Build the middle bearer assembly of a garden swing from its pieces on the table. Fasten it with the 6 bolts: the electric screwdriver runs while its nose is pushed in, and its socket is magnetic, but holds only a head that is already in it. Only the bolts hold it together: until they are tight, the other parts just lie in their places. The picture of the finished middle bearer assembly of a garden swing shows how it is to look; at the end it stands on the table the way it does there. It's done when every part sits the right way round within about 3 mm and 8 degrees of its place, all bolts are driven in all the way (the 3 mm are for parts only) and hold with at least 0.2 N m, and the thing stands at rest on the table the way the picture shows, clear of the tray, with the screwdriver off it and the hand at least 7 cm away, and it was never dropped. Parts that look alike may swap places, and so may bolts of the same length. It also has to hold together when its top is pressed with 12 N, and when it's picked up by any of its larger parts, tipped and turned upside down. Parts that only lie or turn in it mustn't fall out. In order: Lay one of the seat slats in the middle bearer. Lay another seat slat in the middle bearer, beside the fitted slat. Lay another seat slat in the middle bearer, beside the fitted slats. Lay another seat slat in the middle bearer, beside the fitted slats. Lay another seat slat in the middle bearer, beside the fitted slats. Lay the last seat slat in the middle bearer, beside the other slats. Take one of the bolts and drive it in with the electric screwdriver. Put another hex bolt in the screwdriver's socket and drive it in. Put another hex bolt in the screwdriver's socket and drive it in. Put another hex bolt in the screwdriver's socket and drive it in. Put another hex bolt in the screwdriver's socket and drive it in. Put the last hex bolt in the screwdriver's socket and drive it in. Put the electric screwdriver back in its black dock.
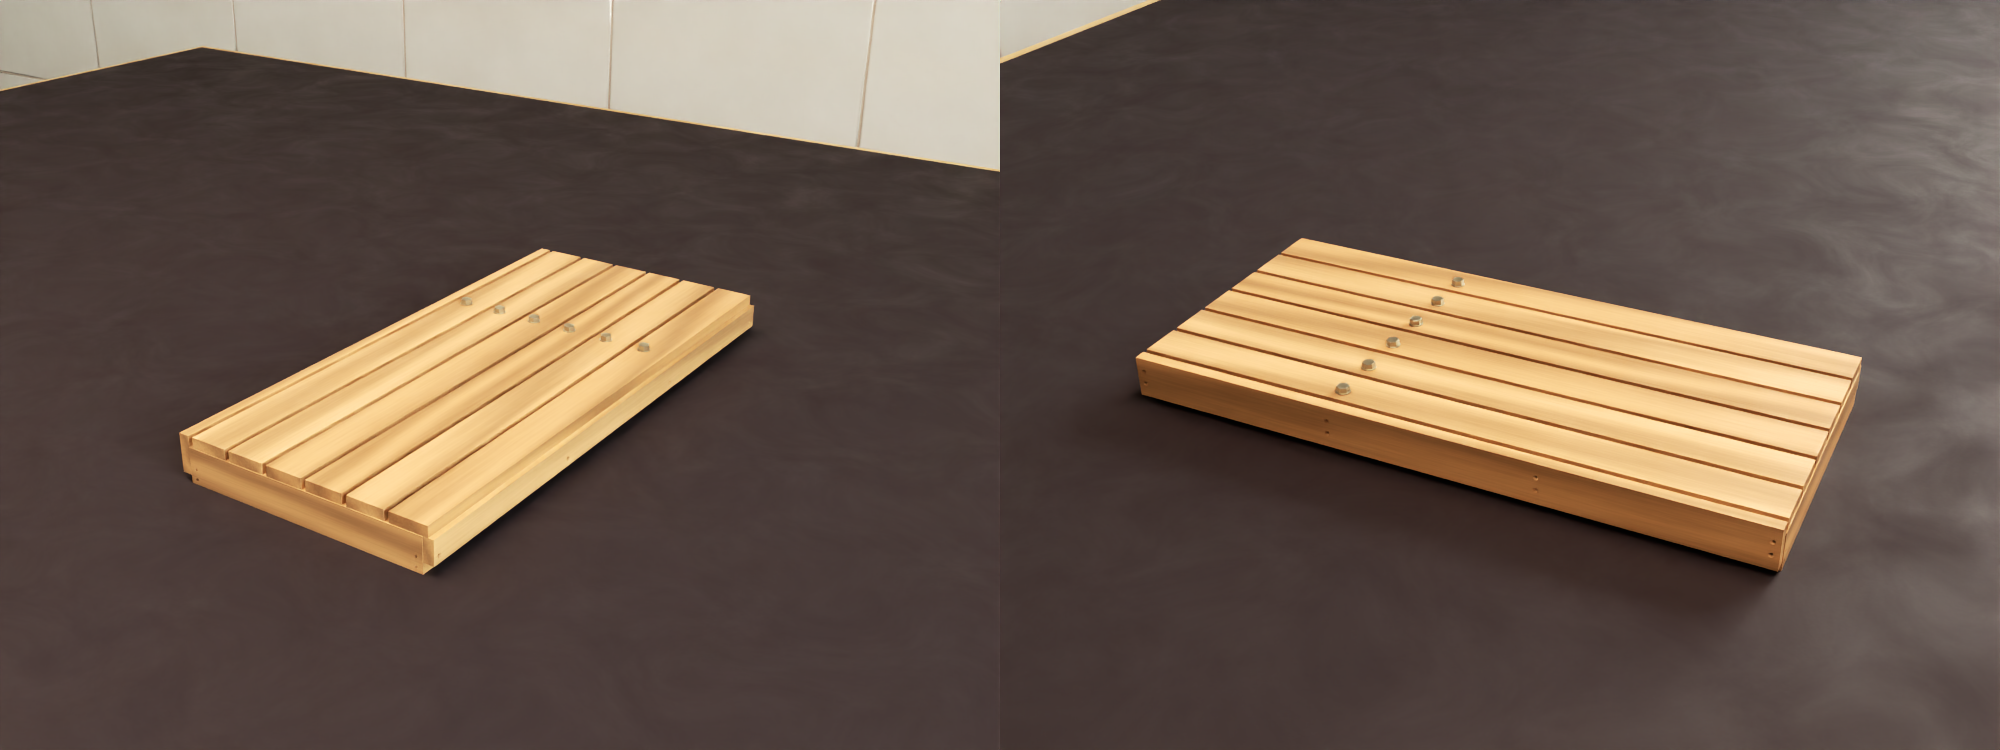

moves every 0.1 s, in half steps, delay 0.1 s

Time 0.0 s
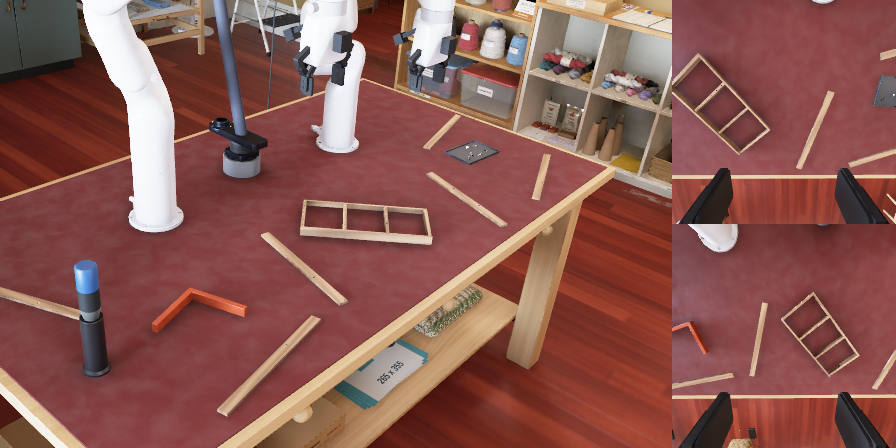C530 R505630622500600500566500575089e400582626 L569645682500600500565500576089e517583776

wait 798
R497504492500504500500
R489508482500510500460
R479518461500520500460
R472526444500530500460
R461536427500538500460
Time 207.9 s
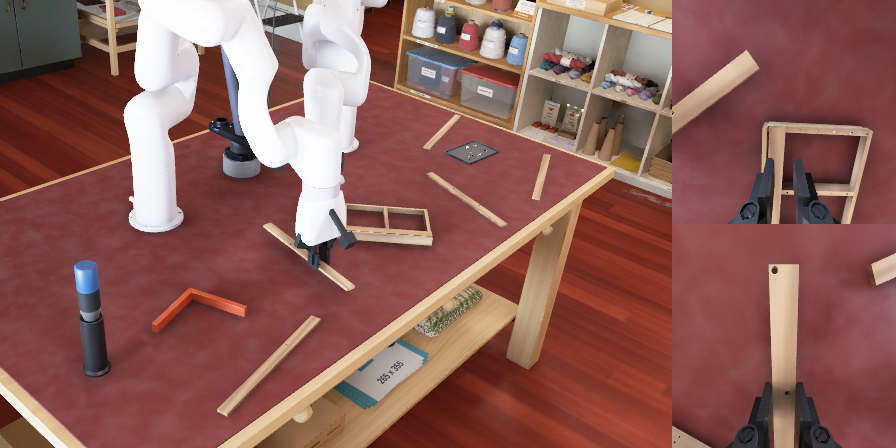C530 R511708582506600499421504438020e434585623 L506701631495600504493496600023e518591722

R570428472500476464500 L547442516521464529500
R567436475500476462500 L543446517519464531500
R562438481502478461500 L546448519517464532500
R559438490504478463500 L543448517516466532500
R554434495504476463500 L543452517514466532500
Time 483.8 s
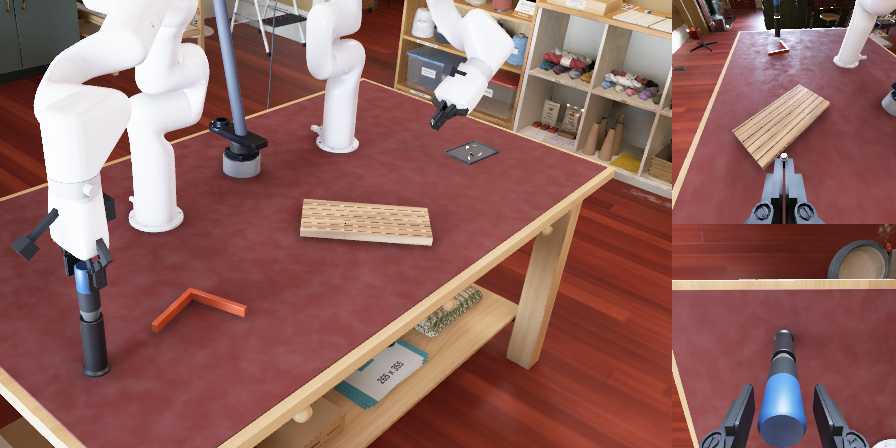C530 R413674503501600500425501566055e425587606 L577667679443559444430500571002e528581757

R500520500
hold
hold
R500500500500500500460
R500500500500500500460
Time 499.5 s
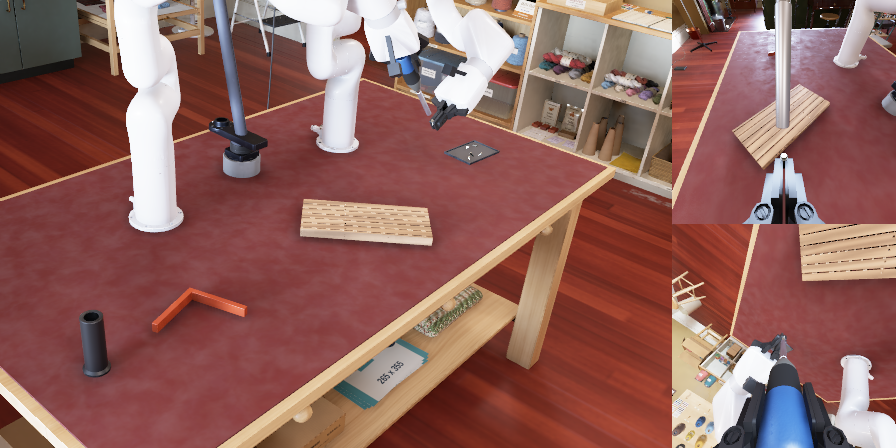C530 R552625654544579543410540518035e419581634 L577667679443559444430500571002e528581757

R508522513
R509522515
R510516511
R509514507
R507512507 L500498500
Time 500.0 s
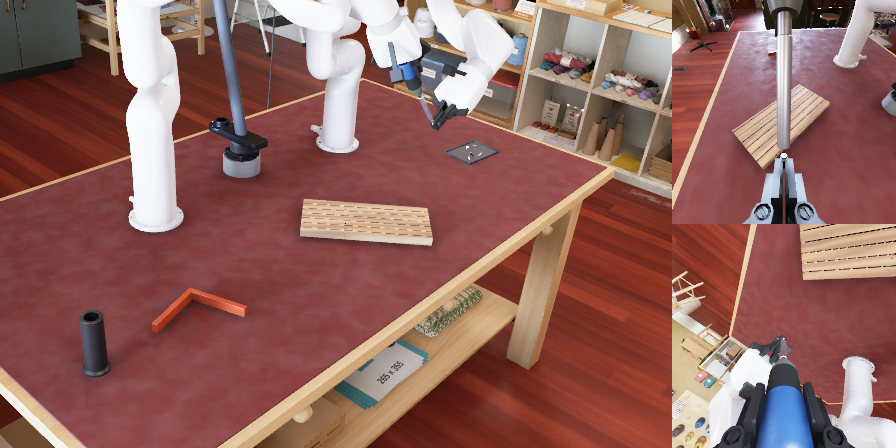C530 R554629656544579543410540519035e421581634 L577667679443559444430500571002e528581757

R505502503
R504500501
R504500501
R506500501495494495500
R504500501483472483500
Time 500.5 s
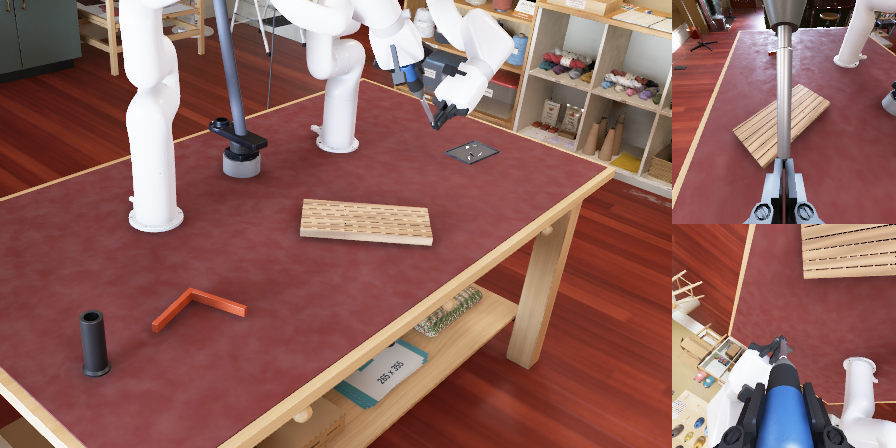C530 R555630657544579543410540518035e422582634 L577667679443560444430500571002e528581757

R502500502471450470500 L498498498500502498500
R500500502466440465500 L498498500505502495500
R500498502464438466500 L498498500509502490500
R502498502464436466500 L500498500510500488500
R502498502466438465500 L500498502510500488500
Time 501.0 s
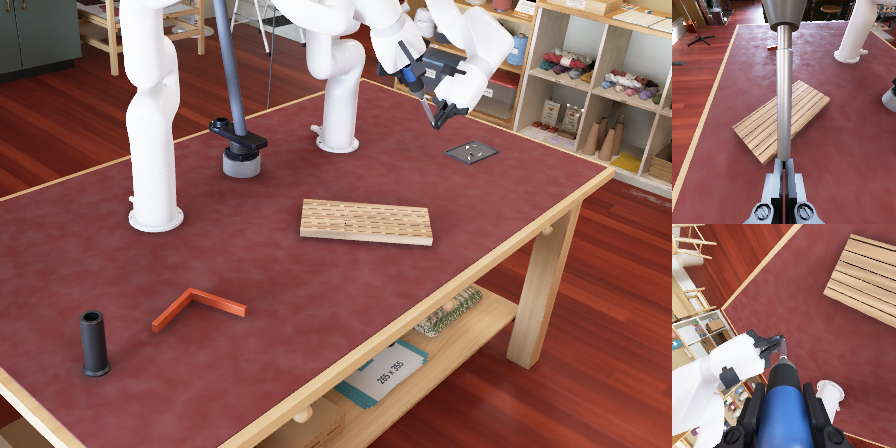C530 R555630657543579543423557471035e423582634 L578667679445564446430500572002e527581758

R502500500466438465500 L502498502510500488500
R500496500466438465500 L502496500509500490500
R500498500463436464500 L500498500505500495500
R500498502466436465500
R500498500466438467500
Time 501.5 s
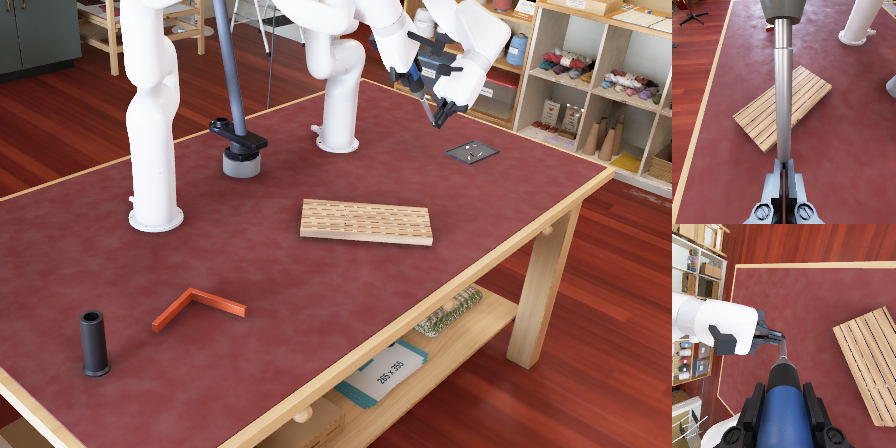C530 R555631657544579542473556422035e423582634 L578666679451572451430501572002e524581760

R500498500473450472500 L500498500500500500500
R500498500495490493500
R500498500516528513500
R500500500526546524500
R500502500524542522500
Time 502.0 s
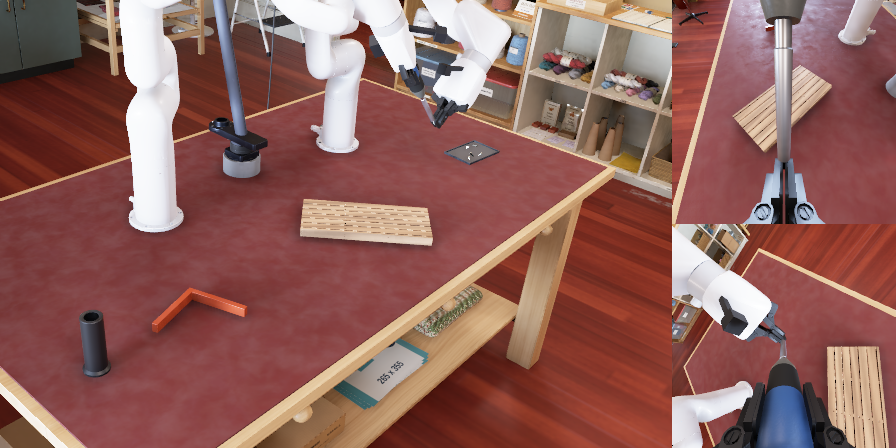C530 R555630657544579542498548412035e423582634 L578666679451572452430501572002e524581761

R502500500514526514500
hold
R500500500
hold
hold
hold
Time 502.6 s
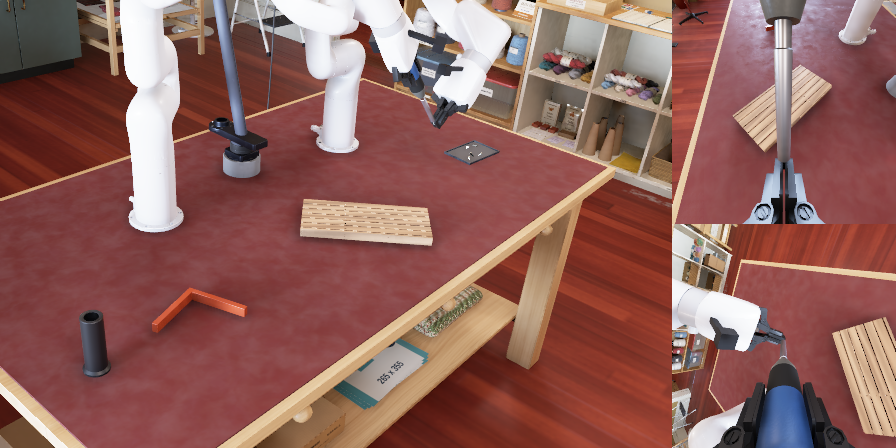C530 R555631657544579542476556421035e423582634 L578666679451572452430501572002e524581761

hold
hold
hold
hold
hold
hold
hold
hold
hold
hold
hold
hold
hold
hold
hold
hold
hold
hold
hold
hold
hold
hold
hold
hold
hold
hold
hold
hold
hold
hold
L500500500
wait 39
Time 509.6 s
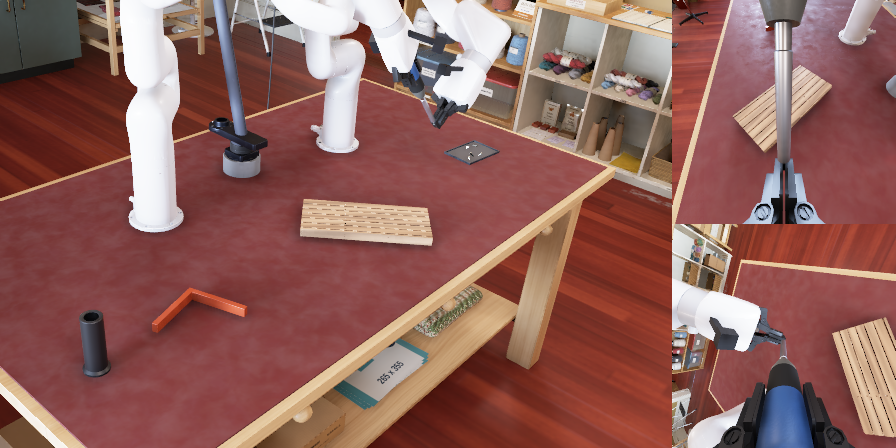C530 R555631657544579542476556421035e423582634 L578666679451572451430501572002e524581761

hold
hold
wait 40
L500502500500500500514
L500502500500500500504
hold
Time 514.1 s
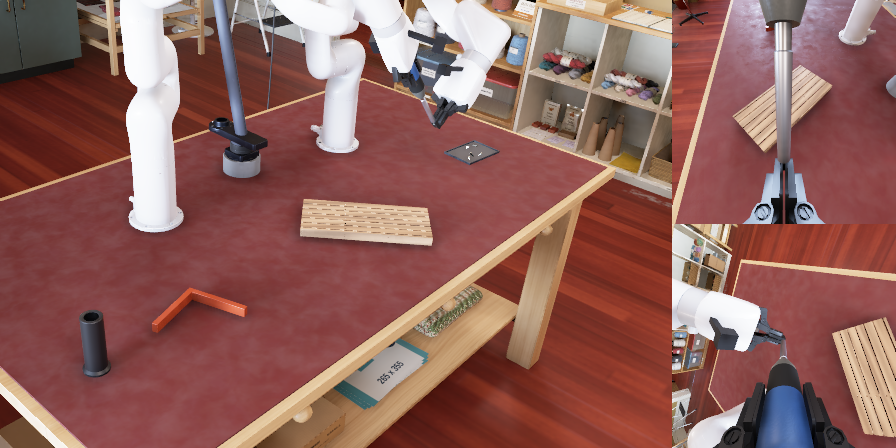C530 R555631657544579542476556421035e423582634 L578666679451572451430501572002e524581761

hold
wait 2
R500496498 L500498500
R493490493 L505490507
R483484483498500500500 L515480516
R464490466492502503500 L536472534504494497500
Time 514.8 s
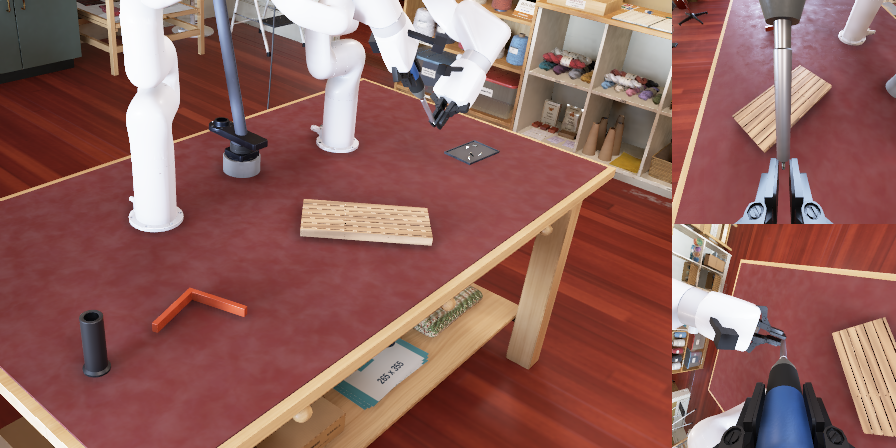C530 R555631657544579542476556421035e422582634 L578666679451572452431501572010e524581761

R443510451487502508500 L551476550507486495500
R428536445482502511500 L567490562512474490500
R422550446478502512500 L572514567518466487500
R417562453476502514500 L573534573522460484500
R417564453474502515500e445504499 L570542576524458484500
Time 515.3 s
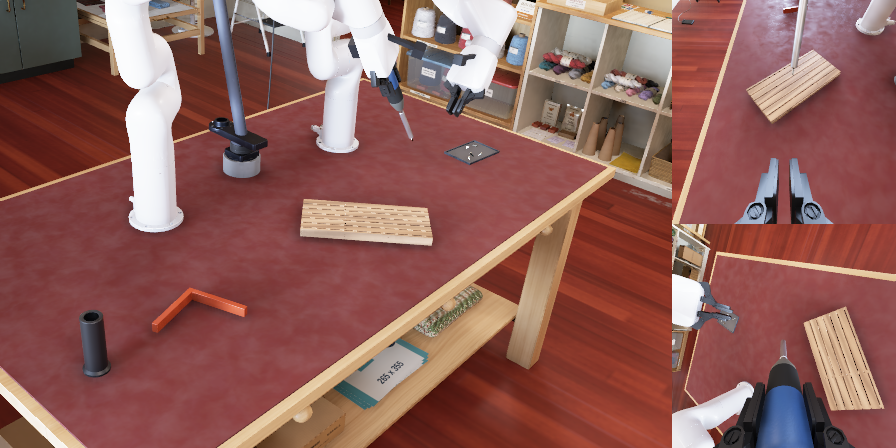C530 R541635645539587531471544415035e411581634 L591663692463579451420500560010e521581764

R421566452474502515500 L563544573524456486500
R425568452476502514500 L561546571527456489500
R425574450476504514500 L562550577529454491500
R431574453478504512500 L558554581531454491500
R443570463481502509500 L556554592531450493500
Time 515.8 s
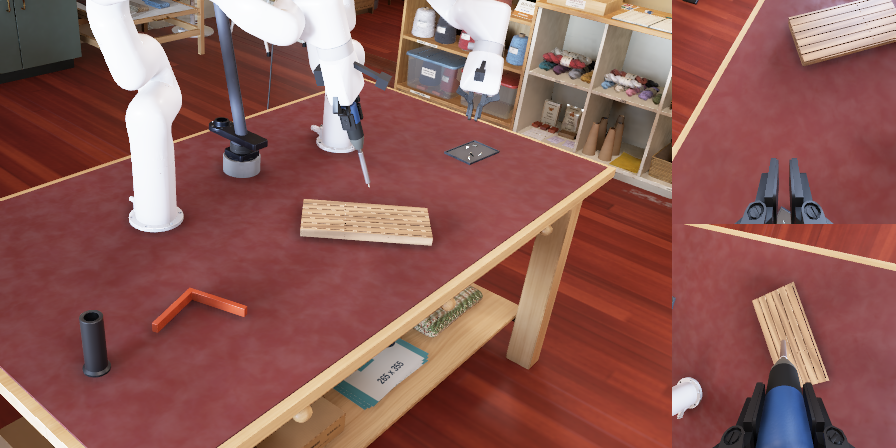C530 R523651634530595512466523409035e398582635 L606673709487590459404500529010e519581765

R461560474487500506500 L546552594532452497500
R479544485493500505500 L539550601533450501500
R493530493 L534550604533452503500
L528550609533452505500
R500504502 L524550607532452507500
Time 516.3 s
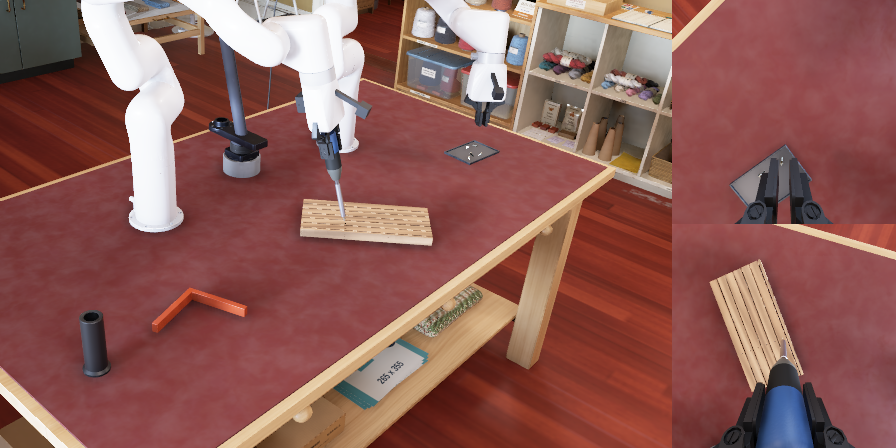C530 R512666626523597500463509407035e395583636 L619687736502599485402499483010e524581762

R502496502 L518550607530452509500
L511552604529454513500
L506552596525456514500
L503556593523458514500
L501556569518470511500
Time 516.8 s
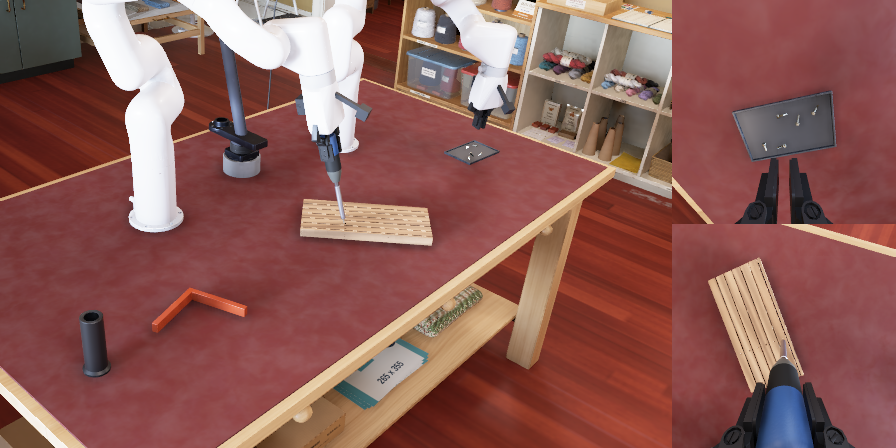C530 R512667627523597500463509407035e396583636 L623700763493599509417499444010e537583757

L500554547512480508500
L500546522
L500534512502496502500
L502516500
L500506498
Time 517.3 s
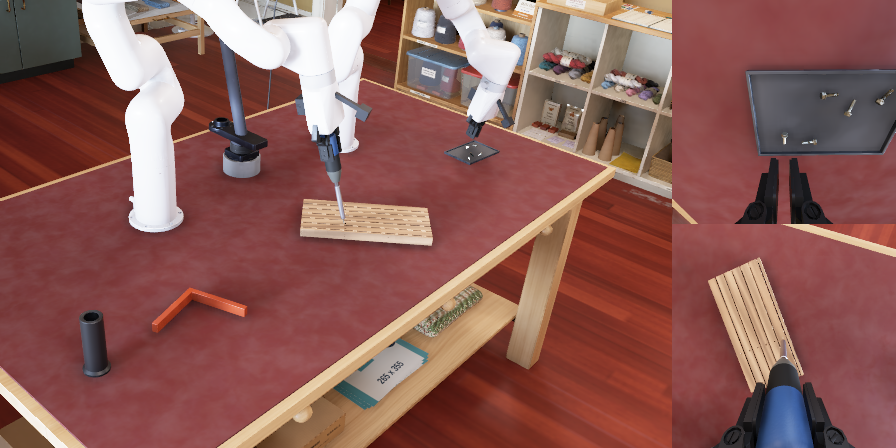C530 R512667627523597500463509407035e396583636 L623712774484597516427499431010e550587755

hold
hold
hold
hold
L500500500
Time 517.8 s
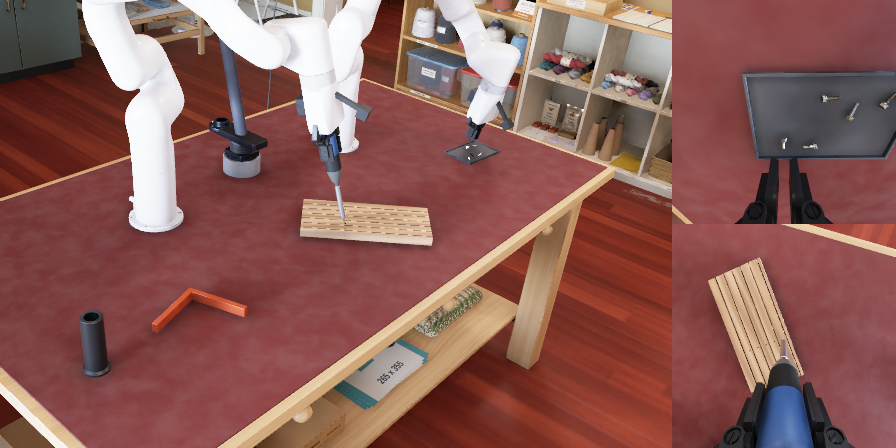C530 R512667627523597500463509407035e396583636 L623713774484597516427499431010e551587754

hold
hold
hold
hold
hold
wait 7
